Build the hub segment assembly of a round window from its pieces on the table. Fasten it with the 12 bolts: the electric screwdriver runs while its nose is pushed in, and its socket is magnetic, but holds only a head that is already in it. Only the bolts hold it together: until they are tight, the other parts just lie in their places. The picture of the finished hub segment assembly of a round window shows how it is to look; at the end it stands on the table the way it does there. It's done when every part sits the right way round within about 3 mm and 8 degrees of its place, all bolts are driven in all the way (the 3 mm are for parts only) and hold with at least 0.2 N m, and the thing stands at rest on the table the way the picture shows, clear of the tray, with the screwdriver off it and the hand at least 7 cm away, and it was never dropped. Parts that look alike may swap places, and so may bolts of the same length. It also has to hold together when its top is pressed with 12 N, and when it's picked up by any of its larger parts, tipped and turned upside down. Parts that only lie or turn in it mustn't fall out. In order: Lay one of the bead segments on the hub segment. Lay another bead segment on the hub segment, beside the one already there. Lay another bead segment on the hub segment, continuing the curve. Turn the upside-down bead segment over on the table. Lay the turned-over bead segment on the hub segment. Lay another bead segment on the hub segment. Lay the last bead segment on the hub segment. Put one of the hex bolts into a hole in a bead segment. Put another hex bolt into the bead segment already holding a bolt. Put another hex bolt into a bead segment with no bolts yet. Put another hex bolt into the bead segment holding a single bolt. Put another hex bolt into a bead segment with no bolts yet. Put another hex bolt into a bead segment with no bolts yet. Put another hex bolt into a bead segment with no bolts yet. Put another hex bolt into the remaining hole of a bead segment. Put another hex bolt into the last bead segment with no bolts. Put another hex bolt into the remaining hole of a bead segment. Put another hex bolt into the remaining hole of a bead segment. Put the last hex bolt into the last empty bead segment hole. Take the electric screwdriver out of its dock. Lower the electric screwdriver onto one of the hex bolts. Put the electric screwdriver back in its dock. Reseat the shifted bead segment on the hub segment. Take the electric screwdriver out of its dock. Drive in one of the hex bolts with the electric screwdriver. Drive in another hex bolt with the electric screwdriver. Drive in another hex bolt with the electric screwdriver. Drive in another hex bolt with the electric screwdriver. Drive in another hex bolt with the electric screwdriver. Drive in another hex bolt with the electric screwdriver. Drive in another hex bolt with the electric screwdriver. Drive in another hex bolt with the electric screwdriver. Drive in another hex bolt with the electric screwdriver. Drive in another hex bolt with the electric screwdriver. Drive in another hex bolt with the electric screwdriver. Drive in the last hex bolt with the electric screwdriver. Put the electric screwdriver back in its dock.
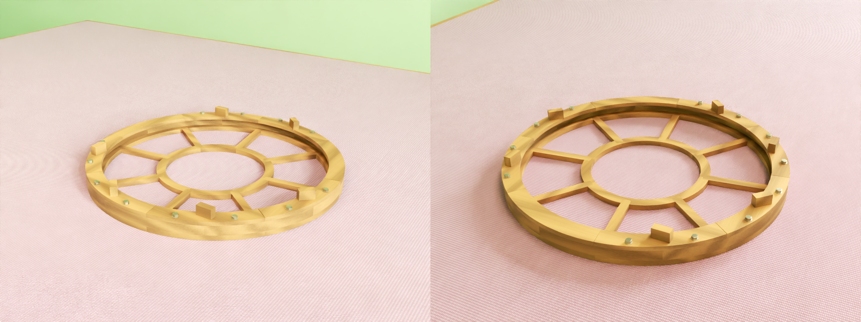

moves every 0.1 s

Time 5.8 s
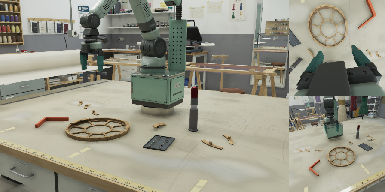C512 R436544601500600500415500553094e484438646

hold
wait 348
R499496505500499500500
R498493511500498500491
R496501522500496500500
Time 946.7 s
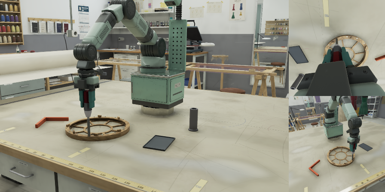C512 R439577549500600500406500535032e474472605

R502499500500500502500
R504499499501500504500
R508499499501500507500
R512501499500500510500
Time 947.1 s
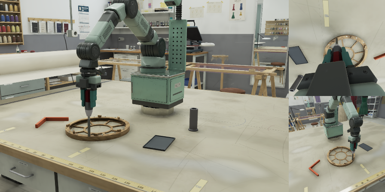C512 R441576548495600500406495535032e478470605

R514502499500500512500
R515503499501500513500
R516504499501500513500
R516504499500500514500
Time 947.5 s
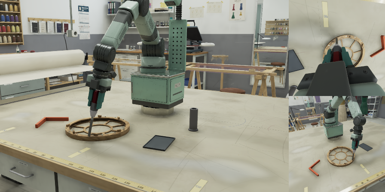C512 R447577548475597501409476534032e493467601

R514504499500500512500
R512504499500500510500
R510502499500500507500
R507498500500500504500
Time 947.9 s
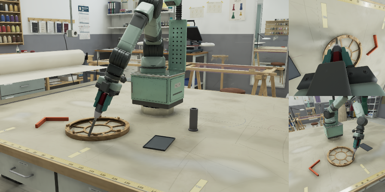C512 R452579548460592502414462534032e508469597

R504489500500500499500
R502481500500500495500
R500479500500500490500
R500482500499500486500
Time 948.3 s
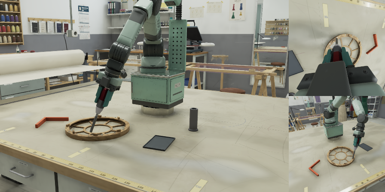C512 R453573548466594502412467535031e504465600

R500489500499500483500
R500494500499500482500
R499498500499500483500
R499501499499500486500
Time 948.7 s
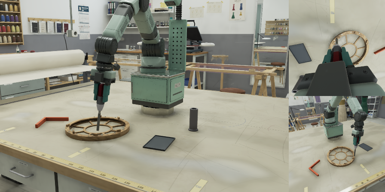C512 R453570548489599500407490535032e489463606

R500506499500500490500
R500509500500500494500
R501506501
hold
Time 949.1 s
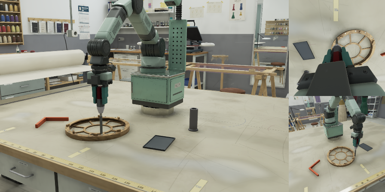C512 R453573548499600500406499535032e483465606

hold
hold
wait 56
R500500501
R500500503500500499500
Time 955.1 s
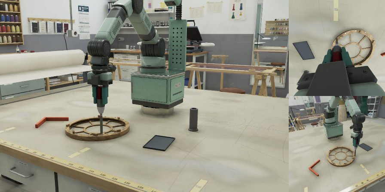C512 R453573548499600500406499535032e484465606

R500501504
R499501503
R500501502e503500499
hold
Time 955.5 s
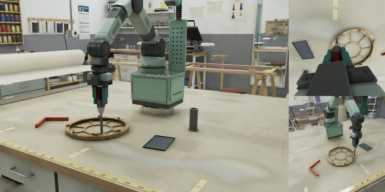C512 R453574550500600500406500535032e483465606

R500500500
R499500500
R500500500
R500500501
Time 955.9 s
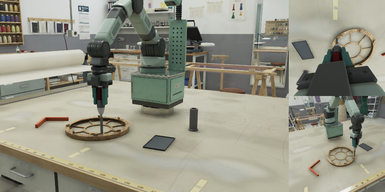C512 R453574550500600500406500535032e484465606

hold
R500500500
R500500500
R501501501
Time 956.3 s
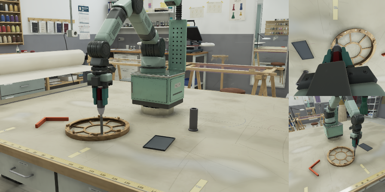C512 R453575550500600500406500535032e484465606

R500501501
hold
R500502501
R500503501
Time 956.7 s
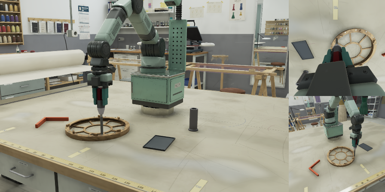C512 R453575550500600500406500535032e483465606

hold
R500504500
R501504501
R501504501
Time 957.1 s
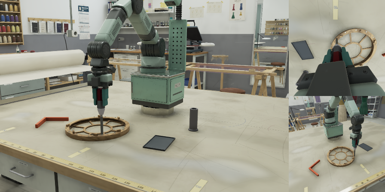C512 R453575550500600500406500535032e483465606

R500504501
R500505501
hold
R500504501
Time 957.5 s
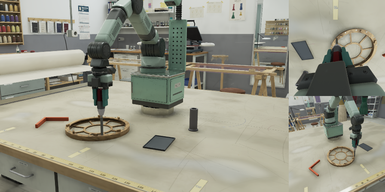C512 R453576550500600499406500535032e483465606

R500505501
R500506501
hold
hold
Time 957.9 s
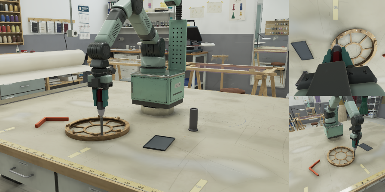C512 R453576550500600500406500535032e483466605

hold
hold
hold
hold
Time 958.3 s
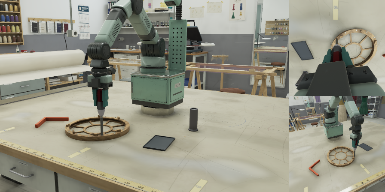C512 R453576550500600500406500535032e483466605

R501505501
hold
hold
hold
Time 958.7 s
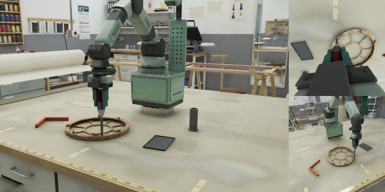C512 R453577550500600500406500535032e483466605

hold
hold
R500505501
hold
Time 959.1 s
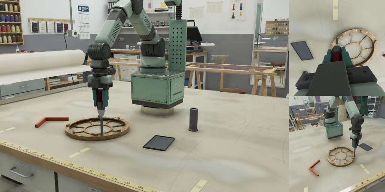C512 R453577550500600500406500535032e483466605

hold
hold
hold
hold
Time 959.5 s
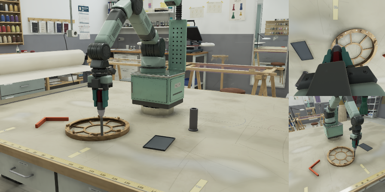C512 R453577550500600500406500535032e483466605

hold
hold
hold
R500505501
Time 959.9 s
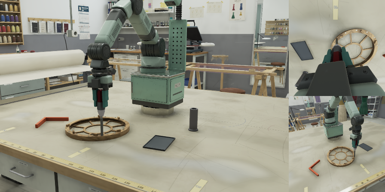C512 R453577550500600500406500535032e483466605

hold
hold
R501504501
hold
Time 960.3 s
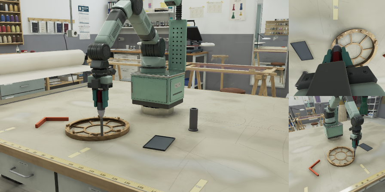C512 R453577550500600500406500535032e483466605

hold
R500504501
hold
hold
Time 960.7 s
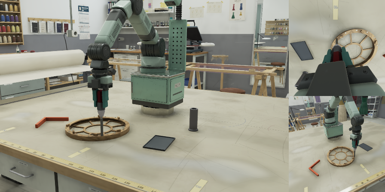C512 R453577550500600500406500535032e483466605

R500504501
hold
hold
hold
hold
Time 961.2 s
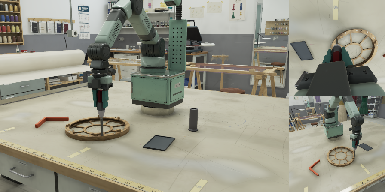C512 R453577550500600500406500535032e483466605

hold
hold
hold
hold
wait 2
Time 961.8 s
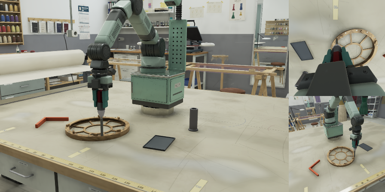C512 R453577550500600500406500535032e483466605

hold
hold
hold
hold
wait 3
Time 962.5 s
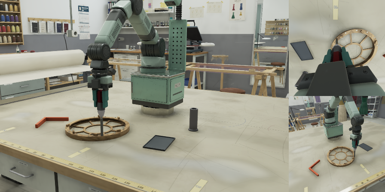C512 R453577550500600500406500535032e483466605

hold
hold
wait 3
R500503501
R500501501
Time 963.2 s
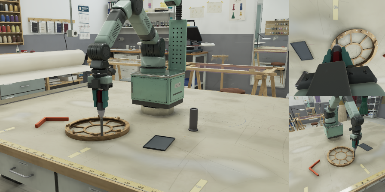C512 R453577550500600500406500535032e483466605

R501500501500500501500
R503500501499500502500
R506500502498500505500
R509500504497500508500
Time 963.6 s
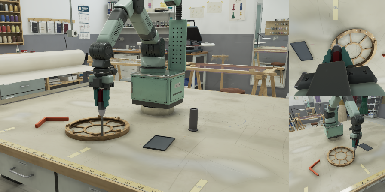C512 R454576550496600498406497535032e486464605

R512501505496500510500
R514502505496500511500
R515503506496500513500
R515504506496500513500
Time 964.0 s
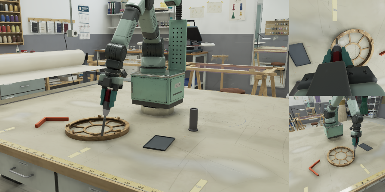C512 R460577552479597492408483536032e500460605

R513504506496500511500
R512504505496500510500
R510502505497500508500
R509500503499500505500
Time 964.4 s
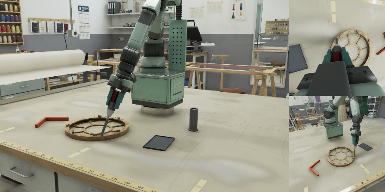C512 R465578554464592485412471537032e516460603

R506494503
R503485501501500498500
R501481500502500493500
R500481499505500488500
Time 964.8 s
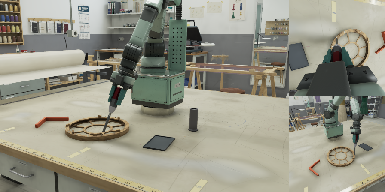C512 R466574555466593487411473537032e515457606

R499486499506500485500
R498491499506500484500
R498496499506500484500
R499500499505500485500
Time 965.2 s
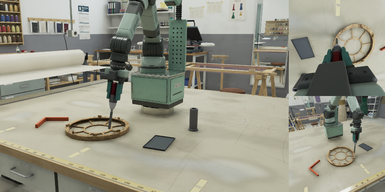C512 R466570555487599496407490535032e499455610

R499504499504500489500
R499508499503500493500
R500507499501500496500
R500504499
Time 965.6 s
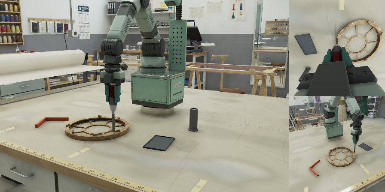C512 R465573554500600500406500535032e491459608

hold
hold
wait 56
R500499501
R501500503
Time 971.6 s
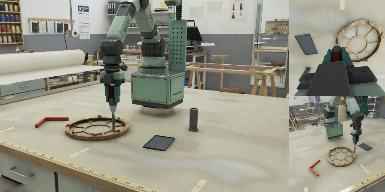C512 R465573554500600500406500535032e491459608

R501500504
R501500503
R500500503
R500501502
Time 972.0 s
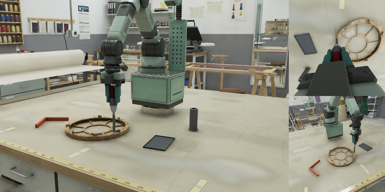C512 R466574556500600500406500535032e491458609

R500501501
hold
R500500501
hold
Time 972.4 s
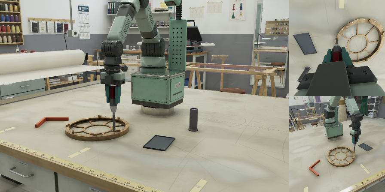C512 R466574556500600500406500535032e491458609

R500500500
hold
R500501500
hold
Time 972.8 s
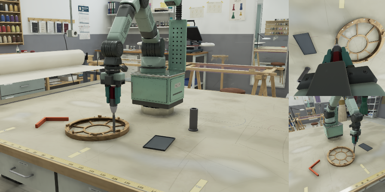C512 R466575556500600499406500535032e491458609

R499501500
R499500500
R499500500
R500501500
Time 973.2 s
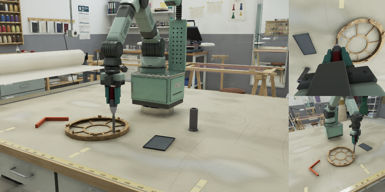C512 R465575556500600499406500535032e491459609

hold
R500502501
hold
R500503501
